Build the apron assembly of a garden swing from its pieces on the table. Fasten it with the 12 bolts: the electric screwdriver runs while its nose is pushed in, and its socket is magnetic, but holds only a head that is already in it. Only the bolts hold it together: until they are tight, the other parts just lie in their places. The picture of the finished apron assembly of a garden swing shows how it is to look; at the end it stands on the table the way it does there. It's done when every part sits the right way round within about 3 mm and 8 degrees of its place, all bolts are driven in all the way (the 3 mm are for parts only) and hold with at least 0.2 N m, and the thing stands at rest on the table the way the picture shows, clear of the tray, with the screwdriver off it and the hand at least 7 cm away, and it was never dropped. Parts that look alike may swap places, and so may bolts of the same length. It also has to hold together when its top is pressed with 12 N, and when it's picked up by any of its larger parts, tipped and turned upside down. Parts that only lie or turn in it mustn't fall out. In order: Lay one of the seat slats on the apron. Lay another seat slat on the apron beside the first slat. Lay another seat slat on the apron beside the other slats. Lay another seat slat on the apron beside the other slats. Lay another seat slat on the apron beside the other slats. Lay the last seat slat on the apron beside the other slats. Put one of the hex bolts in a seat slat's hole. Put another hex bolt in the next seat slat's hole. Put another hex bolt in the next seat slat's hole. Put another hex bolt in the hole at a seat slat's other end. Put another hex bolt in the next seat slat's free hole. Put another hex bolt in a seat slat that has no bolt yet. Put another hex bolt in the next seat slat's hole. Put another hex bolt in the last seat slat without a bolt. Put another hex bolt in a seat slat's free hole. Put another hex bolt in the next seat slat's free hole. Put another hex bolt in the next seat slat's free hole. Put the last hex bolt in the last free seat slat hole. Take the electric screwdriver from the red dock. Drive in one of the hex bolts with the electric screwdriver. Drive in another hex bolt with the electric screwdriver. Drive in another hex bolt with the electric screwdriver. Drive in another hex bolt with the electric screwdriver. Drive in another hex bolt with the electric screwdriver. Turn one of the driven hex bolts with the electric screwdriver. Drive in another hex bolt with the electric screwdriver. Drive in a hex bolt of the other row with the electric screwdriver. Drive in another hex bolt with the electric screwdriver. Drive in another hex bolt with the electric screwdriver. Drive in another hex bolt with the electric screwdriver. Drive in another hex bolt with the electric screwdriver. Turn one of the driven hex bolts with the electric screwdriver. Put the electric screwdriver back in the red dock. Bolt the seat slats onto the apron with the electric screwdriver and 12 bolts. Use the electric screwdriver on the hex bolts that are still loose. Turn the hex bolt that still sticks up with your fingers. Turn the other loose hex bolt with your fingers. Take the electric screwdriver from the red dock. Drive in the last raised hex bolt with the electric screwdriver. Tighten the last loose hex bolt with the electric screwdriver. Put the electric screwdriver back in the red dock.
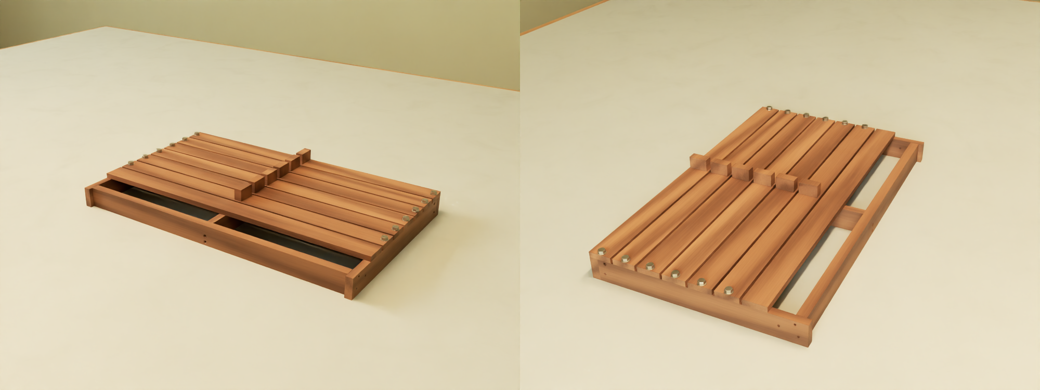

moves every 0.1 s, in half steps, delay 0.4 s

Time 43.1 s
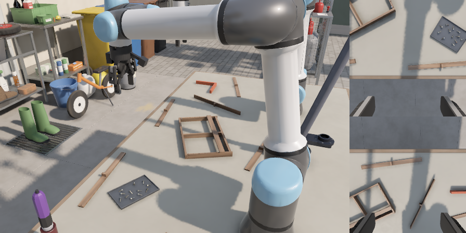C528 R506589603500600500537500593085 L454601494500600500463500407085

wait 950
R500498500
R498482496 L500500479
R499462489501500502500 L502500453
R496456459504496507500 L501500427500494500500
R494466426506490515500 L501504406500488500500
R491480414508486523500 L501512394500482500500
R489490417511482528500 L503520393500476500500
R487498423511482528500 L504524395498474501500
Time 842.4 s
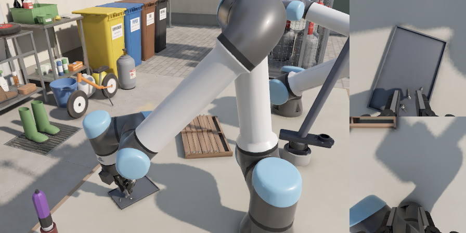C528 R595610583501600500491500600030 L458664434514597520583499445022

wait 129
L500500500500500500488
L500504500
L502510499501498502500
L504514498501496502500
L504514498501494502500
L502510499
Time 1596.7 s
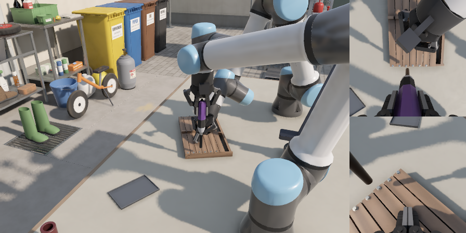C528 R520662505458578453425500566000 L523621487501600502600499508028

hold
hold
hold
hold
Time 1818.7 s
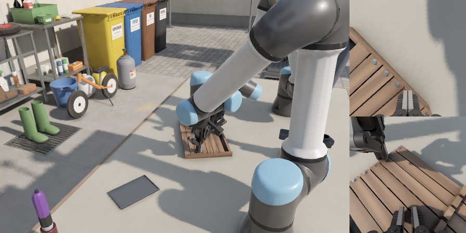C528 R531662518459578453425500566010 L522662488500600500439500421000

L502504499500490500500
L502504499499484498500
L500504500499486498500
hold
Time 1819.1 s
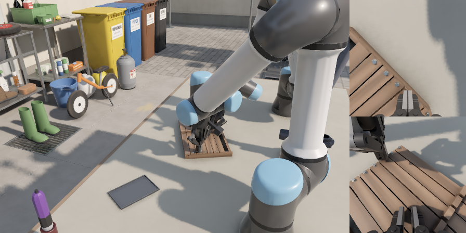C528 R531662518459578453425500566010 L522662488500600500439500421000

hold
hold
hold
hold
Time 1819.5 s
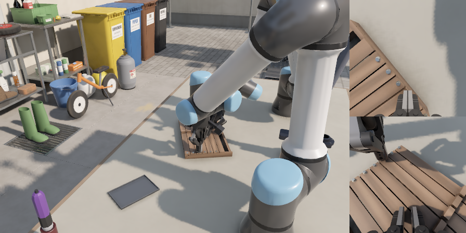C528 R531662518459578453425500566010 L522662488500600500446500416000

hold
hold
hold
hold
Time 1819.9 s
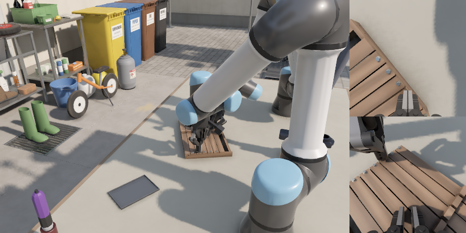C528 R531662518459578453425500566010 L522662488500600500446500416000

hold
hold
hold
hold
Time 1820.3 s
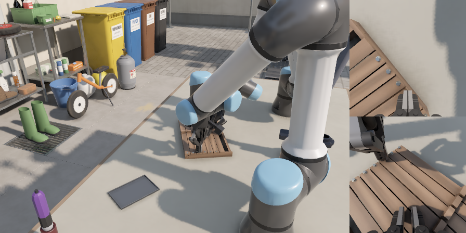C528 R531662518459578453425500566010 L522662488500600500446500416000

hold
hold
hold
hold
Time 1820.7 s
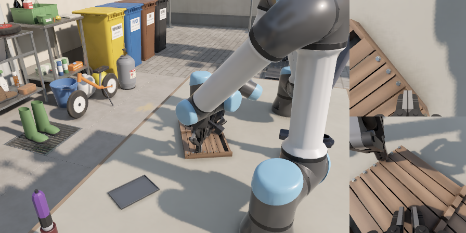C528 R531662518459578453425500566010 L522662488500600500446500416000

hold
hold
hold
hold
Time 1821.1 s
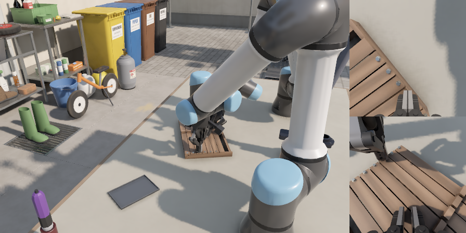C528 R531662518459578453425500566010 L522662488500600500446500416000

hold
hold
hold
hold
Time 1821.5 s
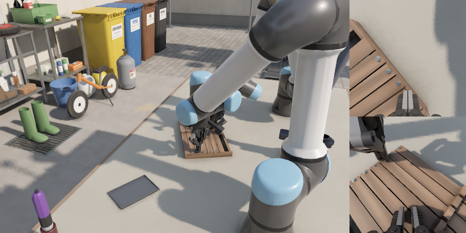C528 R531662518459578453425500566010 L522662488500600500446500416000

hold
hold
hold
hold
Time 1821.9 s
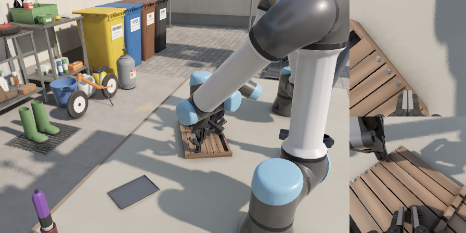C528 R531662518459578453425500566010 L522662488500600500446500416000

hold
hold
hold
hold
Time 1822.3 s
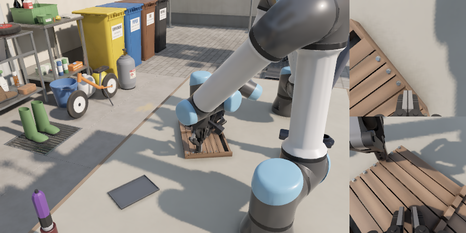C528 R531662518459578453425500566010 L522662488500600500446500416000

hold
hold
hold
hold
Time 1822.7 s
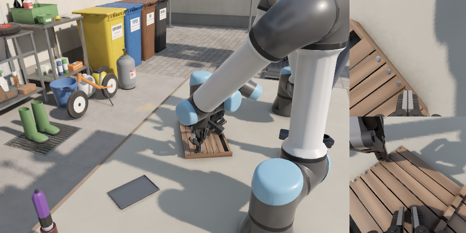C528 R531662518459578453425500566010 L522662488500600500446500416000

hold
hold
hold
hold
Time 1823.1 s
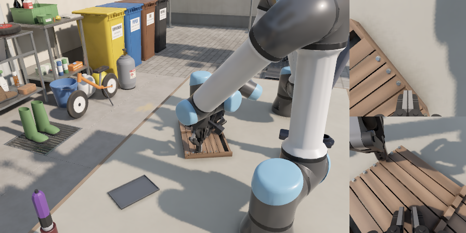C528 R531662518459578453425500566010 L522662488500600500446500416000

hold
hold
hold
hold
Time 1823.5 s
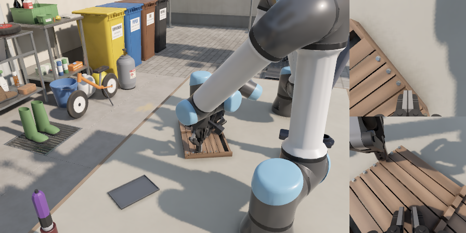C528 R531662518459578453425500566010 L522662488500600500446500416000

hold
hold
hold
hold
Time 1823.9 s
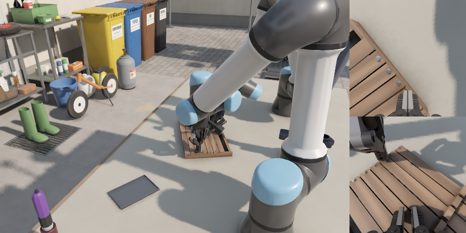C528 R531662518459578453425500566010 L522662488500600500446500416000

hold
hold
hold
hold
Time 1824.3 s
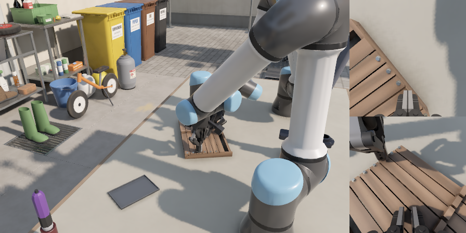C528 R531662518459578453425500566010 L522662488500600500446500416000

hold
hold
hold
hold
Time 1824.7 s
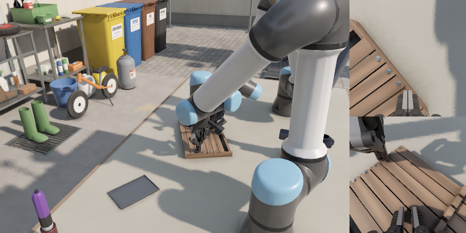C528 R531662518459578453425500566010 L522662488500600500446500416000

hold
hold
hold
hold
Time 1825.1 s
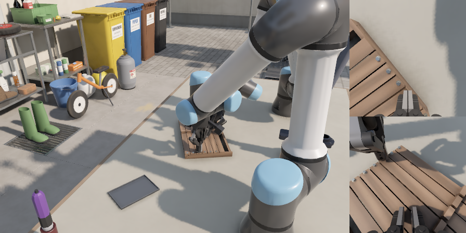C528 R531662518459578453425500566010 L522662488500600500446500416000

L501504497500500500514
L501504497500500500504
hold
hold
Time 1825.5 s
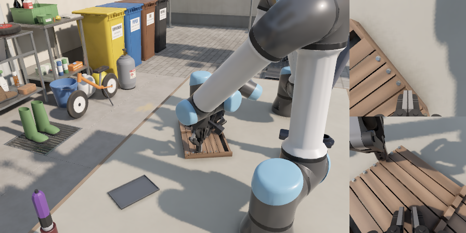C528 R531662518459578453425500566010 L522662488500600500446500416000

hold
hold
hold
L500500500500510500500
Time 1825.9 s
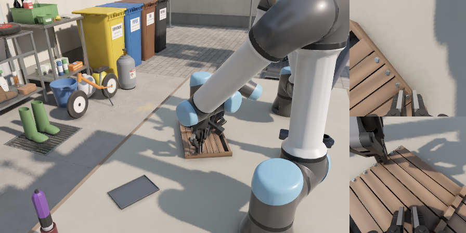C528 R531662518459578453425500566010 L522663488500600500446500416010

L500500500500522500500
L500500500500530500500
L500500500500532500500
L500500500500524500500
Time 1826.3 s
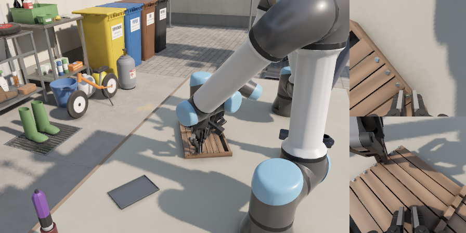C528 R531662518459578453425500566010 L522663488500600500444500417010

hold
hold
hold
hold
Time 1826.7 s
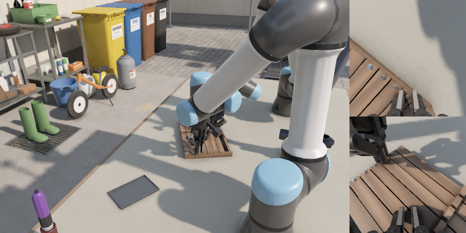C528 R531662518459578453425500566010 L522663488500600500428500431010

hold
hold
hold
hold
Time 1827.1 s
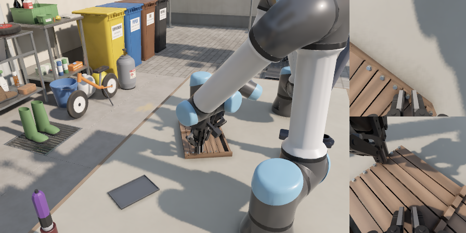C528 R531662518459578453425500566010 L522663488500600500427500431010

hold
hold
hold
hold
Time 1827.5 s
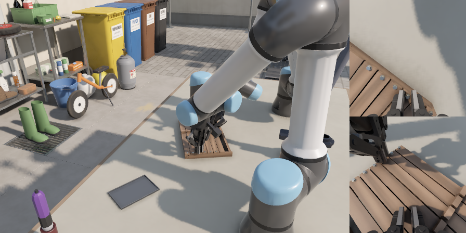C528 R531662518459578453425500566010 L522663488500600500427500431010

hold
hold
hold
hold
